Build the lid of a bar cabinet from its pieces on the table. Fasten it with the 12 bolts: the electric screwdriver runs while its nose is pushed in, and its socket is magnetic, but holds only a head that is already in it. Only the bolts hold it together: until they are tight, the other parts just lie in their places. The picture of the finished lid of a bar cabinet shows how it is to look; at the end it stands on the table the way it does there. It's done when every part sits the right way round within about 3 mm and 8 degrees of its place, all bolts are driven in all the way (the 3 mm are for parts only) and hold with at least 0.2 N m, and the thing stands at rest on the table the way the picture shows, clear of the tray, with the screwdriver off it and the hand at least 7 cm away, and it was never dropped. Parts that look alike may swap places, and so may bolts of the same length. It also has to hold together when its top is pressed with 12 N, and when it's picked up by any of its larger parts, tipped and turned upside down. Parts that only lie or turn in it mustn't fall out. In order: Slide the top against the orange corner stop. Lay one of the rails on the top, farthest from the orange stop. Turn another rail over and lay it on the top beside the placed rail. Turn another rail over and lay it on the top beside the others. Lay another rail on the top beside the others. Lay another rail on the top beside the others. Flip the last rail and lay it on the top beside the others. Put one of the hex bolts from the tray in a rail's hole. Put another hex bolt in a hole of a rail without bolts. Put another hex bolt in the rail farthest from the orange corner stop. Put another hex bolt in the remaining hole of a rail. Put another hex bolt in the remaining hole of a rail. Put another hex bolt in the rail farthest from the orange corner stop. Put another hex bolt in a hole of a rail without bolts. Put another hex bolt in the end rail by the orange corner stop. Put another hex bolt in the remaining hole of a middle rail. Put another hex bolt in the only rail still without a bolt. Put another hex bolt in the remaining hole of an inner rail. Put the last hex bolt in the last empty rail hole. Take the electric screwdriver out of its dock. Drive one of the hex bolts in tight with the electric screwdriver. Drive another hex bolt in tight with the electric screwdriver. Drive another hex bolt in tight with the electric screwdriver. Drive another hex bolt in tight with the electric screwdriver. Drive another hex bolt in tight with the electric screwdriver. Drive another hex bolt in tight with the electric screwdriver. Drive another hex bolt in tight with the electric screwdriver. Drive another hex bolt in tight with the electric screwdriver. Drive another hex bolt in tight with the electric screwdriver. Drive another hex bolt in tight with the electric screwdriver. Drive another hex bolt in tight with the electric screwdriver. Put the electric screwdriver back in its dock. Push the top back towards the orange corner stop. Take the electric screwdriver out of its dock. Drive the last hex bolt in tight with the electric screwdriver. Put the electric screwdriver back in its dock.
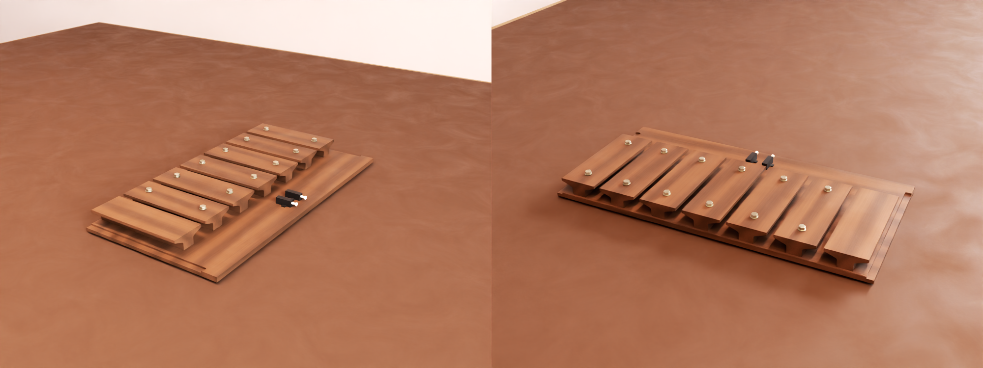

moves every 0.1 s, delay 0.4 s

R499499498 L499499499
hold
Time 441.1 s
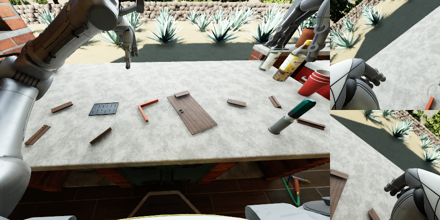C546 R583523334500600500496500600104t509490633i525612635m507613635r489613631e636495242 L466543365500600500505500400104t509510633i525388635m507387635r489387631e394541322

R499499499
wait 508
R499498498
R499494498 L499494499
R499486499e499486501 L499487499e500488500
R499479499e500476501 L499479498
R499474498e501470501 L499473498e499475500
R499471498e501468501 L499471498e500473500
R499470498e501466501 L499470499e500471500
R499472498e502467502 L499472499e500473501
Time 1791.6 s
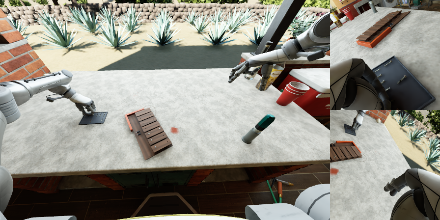C546 R587566356500600500421500562104t509490633i526612635m507612636r489543571e643509262 L375635369500599484400500498000t519456622i520444623m507453577r489456568e372553305

Lt500497499
Lt500497499m500500499
Lt500497499
Lt500497499
Lt500497499
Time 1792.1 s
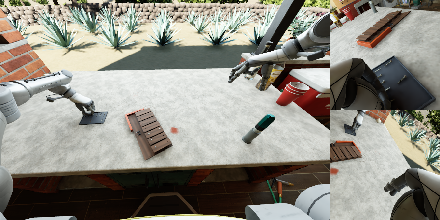C546 R587566356500600500421500561104t509490633i526612635m507612636r489543571e643509262 L375635369500599484400500498000t519456622i520444623m507453573r489455565e372553305

Lt500497499
Lt500497499
Lt500497499
Lt500497499
Lt500497499
Lt500497499
Lt500497499
Lt500497499
Lt500497499
Lt500497499
Lt500497499
Lt500497499
Lt500497499
Lt500497499
Lt500497499
Lt500497499
Lt500497499
Lt500497499
Lt500497499
Lt500497499
Lt500497499
Lt500497499
Lt500497499
Lt500497499
Lt500497499
Lt500497499
Lt500497499
Lt500497499
Lt500497499
Lt500497499
Lt500497499
Lt500497499
Lt500497499
Lt500497499
Lt500497499
Lt500497499
Lt500497499
Lt500497499
Lt500497499
Lt500497499
Lt500497499
Lt500497499
Lt500497499
Lt500497499
Lt500497499
Lt500497499
Lt500497499
Lt500497499
Lt500497499
Lt500497499
Lt500497499
Lt500497499
Lt500497499
Lt500497499
Lt500497499
Lt499497499
Lt499497499
Lt499497499
Lt499497499
Lt499497499
Lt499497499
Lt499497499
Lt499497499
Lt499497499
Lt499497499
Lt499497499
Lt499497499
Lt499497499
Lt499497499
Lt499497499
Lt499497499
Lt499497499
Lt499497499
Lt499497499
Lt499497499
Lt499497499
Lt499497499
Lt499497499
Lt499497499
Lt499497499
Lt499497499
Lt499497499
Lt499497499
Lt499497499
Lt499497499
Lt499497499
Lt499497499
Lt499497499
Lt499497499
Lt499497499
Lt499497499
Lt499497499
Lt499497499
Lt499497499
Lt499497499
Lt499497499
Lt499497499
Lt499497499
Lt499497499
Lt499497499
Lt499497499
Lt499497499
Lt499497499
Lt499497499
Lt499497499
Lt499497499
Lt499497499
Lt499497499
Lt499497499
Lt499497499
Lt499497499
Lt499497499
Lt499497499
Lt499497499
Lt499497499
Lt499497499
Lt499497499
Lt499497499
Lt499497499
Lt499497499
Lt499497499
Lt499497499
Lt499497499
Lt499497499
Lt499497499
Lt499497499
Lt499497499
Lt499497499
Lt499497499
Lt499497499
Lt499497499
Lt499497499
Lt499497499
Lt499497499
Lt499497499
Lt499497499
Lt499497499
Lt499497499
Lt499497499
Lt499497499
Lt499497499
Lt499497499
Lt499497499
Lt499497499
Lt499497499
Lt499497499
Lt499497499
Lt499497499
Lt499497499
Lt499497499
Lt499497499
Lt499497499
Lt499497499
Lt499497499
Lt499497499
Lt499497499
Lt499497499
Lt499497499
Lt499497499
Lt499497499
Lt499497499
Lt499497499
Lt499497499
Lt499497499
Lt499497499
Lt499497499
Lt499497499
Lt499497499
Lt499497499
Lt499497499
Lt499497499
Lt499497499
Lt499497499
Lt499497499
Lt499497499
Lt499497499
Lt499497499
Lt499497499
Lt499497499
Lt499497499
Lt499497499
Lt499497499
Lt499497499
Lt499497499
Lt499497499
Lt499497499
Lt499497499
Lt499497499
Lt499497499
Lt499497499
Lt499497499
Lt499497499
Lt499497499
Lt499497499
Lt499497499
Lt499497499
Lt499497499
Lt499497499
L500499499t499497499
L500494498t499498499i500501500m500500501
L502488498t499498499
L505482497498500502500t499498499r500500501
L511479496496500505500t499498499m499500501e501481501
Re499499503 L519480495494500509500t499498499m499500502
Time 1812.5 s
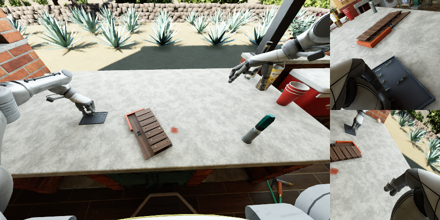C546 R587566356500600500421500562104t509490633i526612635m507612636r489543571e643509262 L375635369500599484400500498000t519456622i520444623m507453572r489455565e372553305

L524484494492500513500t499499500r500501501e507478506
L527488493490500515500t499499500
L528486493490500515500t499499500
L529489492491500515500t499499500m500500501r500500501
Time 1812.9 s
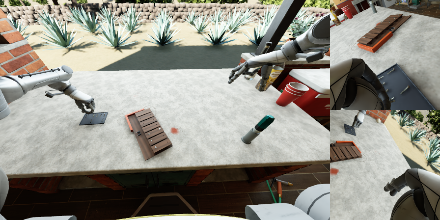C546 R587567356500600500421500561104t509490633i526612635m507612636r489543571e643510262 L378628368495598480400494498000t519456622i520444624m507453574r489455566e371548304

L530490491492500516500t499499500
L531491491493500517500t499499499e521482515
L532491491495499517500t499498499i500502499
L531491491496499517500t499498499
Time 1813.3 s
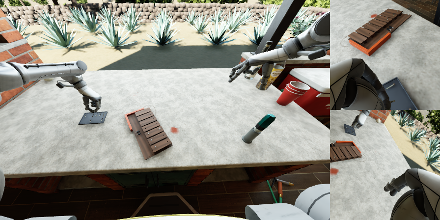C546 R587565356500600500421500561104t509490633i526612635m507612636r489543571e643509262 L389621365474590466404472500000t519456622i520444624m507453575r489456567e374536306

L529493490498499518500t499499500
L528494491500499518500t499499500e528485514
L528495491502499518500t499499500
L528494490504499517500t499499499
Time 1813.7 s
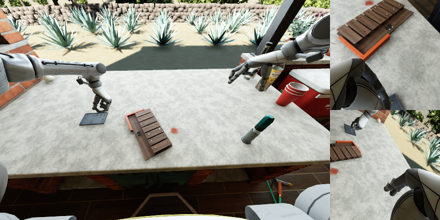C546 R587567356500600500421500561104t509490633i526612635m507612636r489543571e643510262 L401618361452577458414448503000t519456622i519444624m507453575r489456567e381530311

L528494489505500516500t499498499
L527496488507500516500t499498499
L527497489509499516500t499499500e531485510
L527496489511500514500t499499500
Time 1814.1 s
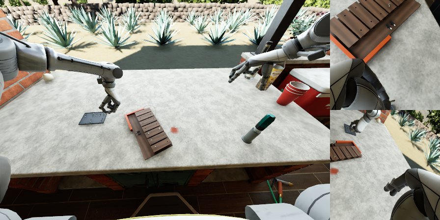C546 R587566356500600500421500562104t509490633i526612635m507612636r489543571e643509262 L413614357433561457432427501000t519456622i520444624m507453575r489456567e392521316

L527496489512500513500t499499500
L526497489513500512500t499499499
L525497490514501511500t500498499
L524498490514501510500e536489504
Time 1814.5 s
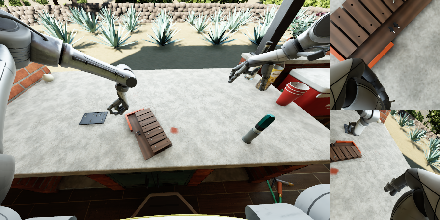C546 R587566356500600500421500561104t509490633i526612635m507612636r489543571e643510262 L425612353420547463452413492000t519456622i520444624m507453575r489456567e404515320

L525498490515501509500
L526498489516501508500
L526499489517502506500
L525501490517503505500
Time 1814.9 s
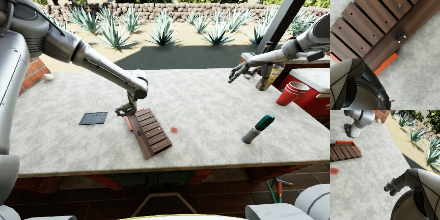C546 R587566356500600500421500562104t509490633i526612635m507612636r489543571e643509262 L434611350413539471467409476000t519456622i520444624m507453575r489456567e416509323

L525501490517503504500
L525501489517503503500
L525501489518504501500
L525501489518504499500
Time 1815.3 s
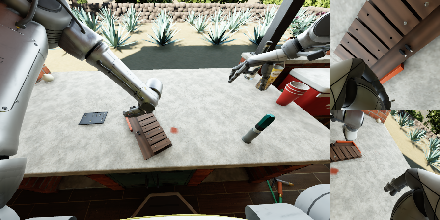C546 R587566356500600500421500562104t509490633i526612635m507612636r489543571e642509262 L447610346407533483478415452000t519456622i520444624m507453575r489456567e432504324

L524501489517505498500e533501496
L524502489517505497500
L524503488516506496500
L525503488516507494500e521513501
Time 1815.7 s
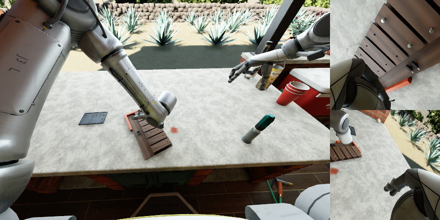C546 R587566356500600500421500562104t509490633i526612635m507612636r489543571e642509262 L457611343406532495478427435000t519456622i520444624m507453575r489456567e446503323

L526503488515507493500e514520506
L527505487514507492500
L527506487514507491500
L527506488514508491500t500499500
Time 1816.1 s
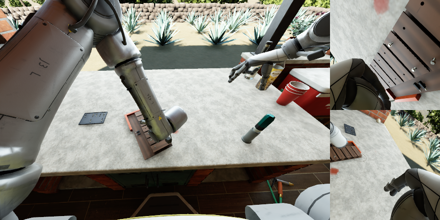C546 R587566356500600500421500561104t509490633i526612635m507612636r489543571e642509263 L470613339408536514468450419000t519456622i520444624m507453575r489456567e460504322

L526506488513509491500
L524507489512508490500
L521509490510507491500
L514514492507506493500
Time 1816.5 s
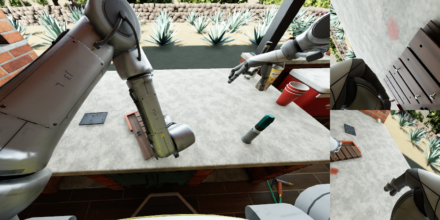C546 R587566356500600500421500561104t509490633i526612635m507612636r489543571e642509263 L482616335415543532454474415000t519456622i520444624m507453575r489456567e468512323

L508516494505504496500e506527503
L504512497503502498500e498525507
L501507499
L499504499e498508503
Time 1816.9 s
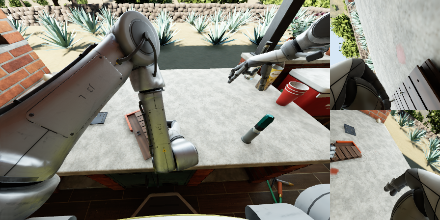C546 R587566356500600500421500562104t509490633i526612635m507612636r489543571e642509263 L492619332425546547444493418000t519455622i520444624m507453575r489456567e478519321

L499503498
L499501499
Lt500498499
L499500499
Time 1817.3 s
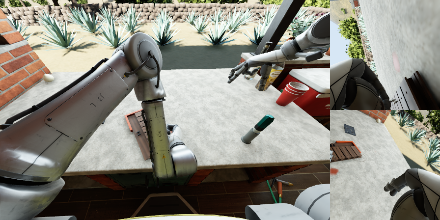C546 R587567356500600500421500561104t509490633i526612635m507612636r489543571e642509263 L495625331429547552441499420000t519455622i520444624m507453575r489456567e480528323

L499500499
hold
hold
hold
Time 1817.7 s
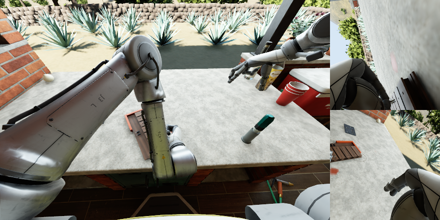C546 R587566356500600500421500562104t509490633i526612635m507612636r489543571e642509263 L495626331429547552440499420000t519455622i520444624m507453575r489456567e479529323

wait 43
L500500499500501501500
L500500499501501502500e498507502
L500501498502502504500e498512502
L500502498502503506500e502513501
L500502498502502506500e502512501
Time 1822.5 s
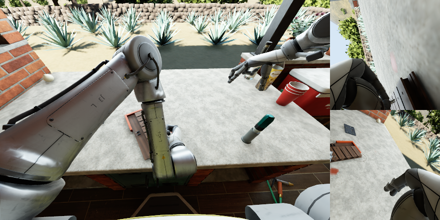C546 R587566356500600500421500562104t509490633i526612635m507612636r489543571e642509263 L495626331429547552440499420000t519455622i520444624m507453575r489456567e479530323

L500502499502501503500e499512502
L500503499e495512504
Re499499502 L499501500e492509504
L498501499500500501500e492510504
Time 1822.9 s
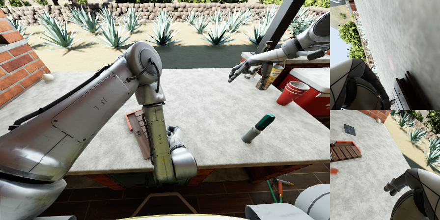C546 R587566356500600500421500562104t509490633i526612635m507612636r489543571e642510263 L496626331428541556438497422000t519455622i520444624m507453575r489456567e479534324

L499500499e491509504
Re499499502
L499500499
L499500499
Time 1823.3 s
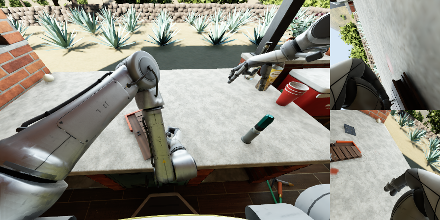C546 R587566356500600500421500561104t509490633i526612635m507612636r489543571e642508263 L496627331427539557437496422000t519455622i520444624m507453575r489456567e478538325

L499502499
hold
L499500499
hold
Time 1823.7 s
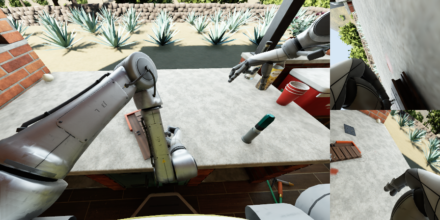C546 R587565356500600500421500561104t509490633i526612635m507612636r489543571e642509263 L496627331427538556438496422000t519455622i520444624m507453575r489456567e476540326

hold
hold
hold
Lt500499500
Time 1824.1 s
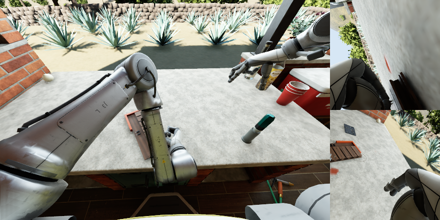C546 R587566356500600500421500561104t509490633i526612635m507612636r489543571e642509263 L496628331427538556438496422000t519455622i520444624m507453575r489456567e476540326

hold
hold
hold
L500500498m500500501
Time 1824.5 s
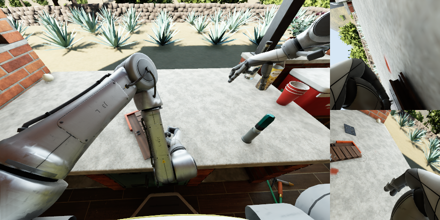C546 R587566356500600500421500561104t509490633i526612635m507612636r489543571e642509263 L496628331427538557438496422000t519455622i520444624m507453576r489456567e476540326

L500501498r500500501
L499501499
L498501499t500499500i500501500
Lt500502500i500497500m500500502r500500501
L499500499t499506500i499493500m500500503r500500503
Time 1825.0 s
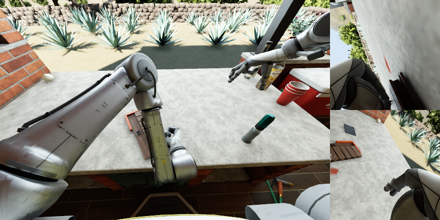C546 R587566356500600500421500562104t509490633i526612635m507612636r489543571e642509263 L496628330427538557438496422000t519455622i520444623m507453576r489456567e476540326

Lt499507500i499492500m500500503
hold
hold
hold
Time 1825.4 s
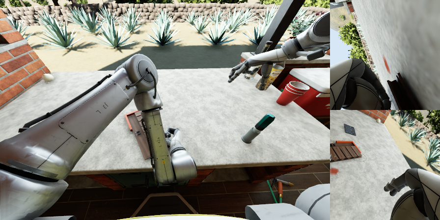C546 R587566356500600500421500562104t509490633i526612635m507612636r489543571e642509263 L495628330427538557438496422000t519455622i520444624m507453577r489456568e476541326

hold
hold
hold
hold
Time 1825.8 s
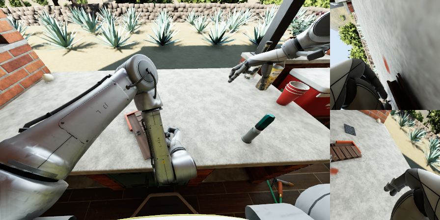C546 R587566356500600500421500561104t509490633i526612635m507612636r489543571e642509263 L495628330427538557438496422002t517462622i519436624m507453580r489456571e476541326

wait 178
L500498498
L500493497
L499487495499500500500
L496481495498499501500e500477498
L489479497495497502500i500501500e502463495
L481483504491494504500e496458495
L474489510488491506500t500499500
L470493512485491507500e468475505
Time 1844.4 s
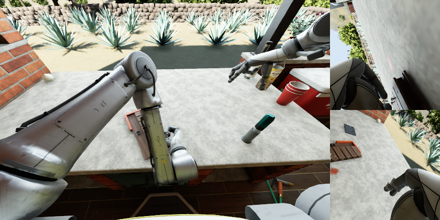C546 R587566356500600500421500561104t509490633i526612635m507612636r489543571e642509263 L495625329427539556438494422002t517463622i519436624m507453580r489456571e475539326

L468494514484491506500
L467494514484492505500
L468494514484492504500i500501500
L468495514483493504500
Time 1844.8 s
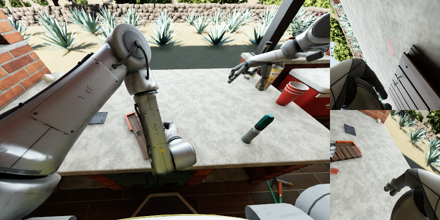C546 R587566356500600500421500561104t509490633i526612635m507612636r489543571e642509263 L488620331420540545445482419002t518462622i519437624m507453580r489456571e472525325

L469496514483494503500
L470496514483495501500
L470497513482495500500
L470498513482496499500
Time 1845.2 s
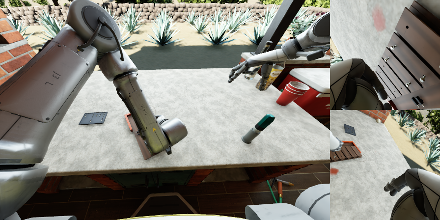C546 R587566356500600500421500562104t509490633i526612635m507612636r489543571e642509263 L474617336412541525457457420001t518462622i519437624m507453580r489456571e455515327

L471498513482497497500
L471498513482497496500e465496494
L470498513482498495500
L470498512483499493500
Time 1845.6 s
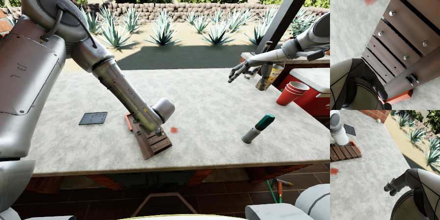C546 R587566356500600500421500562104t509490633i526612635m507612636r489543571e642509262 L459616342410543504465434434000t518462622i519437624m507453580r489456571e436511327

L470498512484499492500
L470498512484499491500
L471498512485500489500
L470499512486501488500
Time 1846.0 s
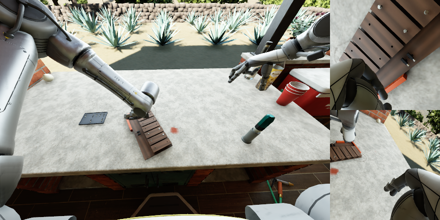C546 R587566356500600500421500562104t509490633i526612635m507612636r489543571e642509262 L446616347413548488462420453000t518462622i519437624m507453580r489456571e420509324

L468500513487501487500
L466501513488501486500
L466501512490501485500e475515491
L466501511491501484500
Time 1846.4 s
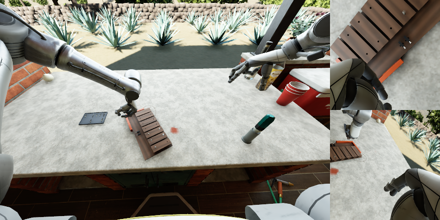C546 R587566356500600500421500561104t509490633i526612635m507612636r489543571e642509262 L434615352421557475450418472000t518462622i519437624m507453580r489456571e405512320

L467500511493501483500
L467500511496501482500
L466501511498501482500
L465502512500501482500e482519491
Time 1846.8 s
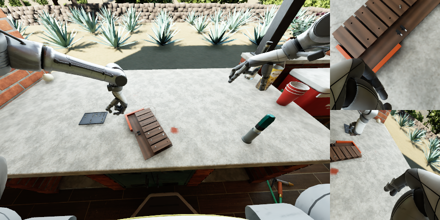C546 R587566356500600500421500561104t509490633i526612635m507612636r489543571e643509262 L422616356433566467434426486000t518462622i519437624m507453580r489456571e392518315

L465503512502501482500
L465504511505501483500
L465505510507500483500
L465504510508500483500
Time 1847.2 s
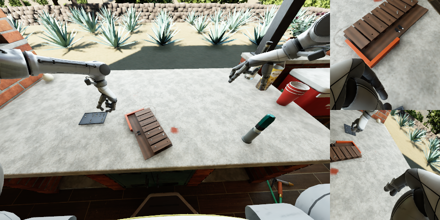C546 R587566356500600500421500562104t509490633i526612635m507612636r489543571e643509262 L407617362455581463415449492000t518462622i519437624m507453580r489456571e381525310

L466504510508500484500e493521496
Re499500503 L468506510509500485500
L473510508509499487500
L480517505506499491500
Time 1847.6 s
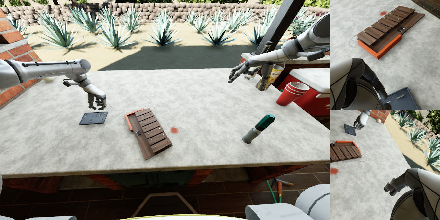C546 R587566356500600500421500562104t509490633i526612635m507612636r489543571e643509262 L393619368478593470404474490000t518462622i519437624m507453580r489456571e373534305

L488519503504500495500
L495516500502500498500e508514508
Re499499503 L500510499
Le505504505
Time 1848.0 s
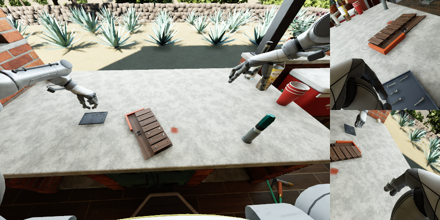C546 R587566356500600500421500562104t509490633i526612635m507612636r489543571e643509262 L381623373499598482401497487000t518462622i519437624m507453580r489456571e370543302

L501501499
hold
hold
hold
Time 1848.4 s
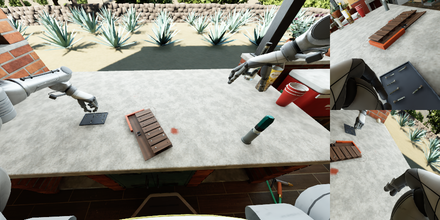C546 R587567356500600500421500562104t509490633i526612635m507612636r489543571e643508262 L379631373503599484401500487000t518462622i519437624m507453580r489456571e371550304

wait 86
L500499498
L502501495
L503503492
L504506489
L504508489e497499497
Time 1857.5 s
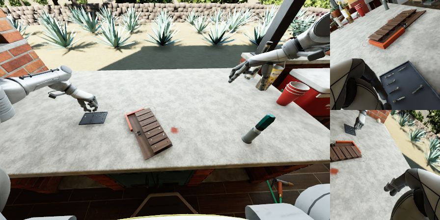C546 R587566356500600500421500562104t509490633i526612635m507612636r489543571e643509262 L379630374502599484401500487000t518462622i519437624m507453580r489456571e371550304

L502506494
L501502498
L501502499
L500502499
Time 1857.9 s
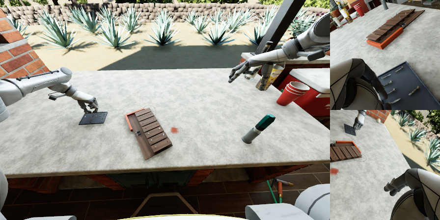C546 R587566356500600500421500561104t509490633i526612635m507612636r489543571e643509262 L380632371502599484401500487000t518462622i519437624m507453580r489456571e369549301

hold
L500500500
Lt500499500
Lt501496500i501504500
